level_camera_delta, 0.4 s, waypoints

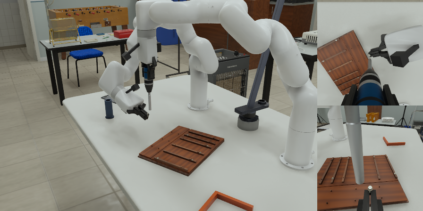R -82 551 1225, 69 38 -61, -66 0 -75, 2. L -52 358 1214, 0 100 1, -48 -1 88, 37. Camera 688, -1 39 92, 100 3 0

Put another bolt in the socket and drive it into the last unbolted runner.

R499500500500500500498 L498501500500500501490
